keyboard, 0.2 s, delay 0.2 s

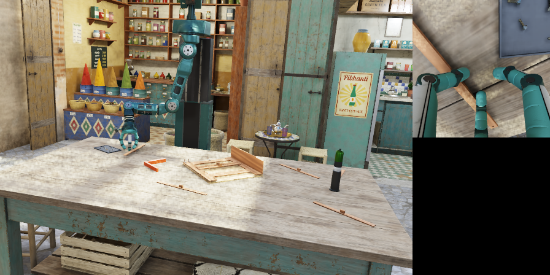R -439 582 2078, -1 100 1, -26 -1 97, 44, tips 0 -30 153, 26 15 153, -26 15 153. Base. Camera 605, 1 23 97, 100 -5 0

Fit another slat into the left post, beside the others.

> d3 s1
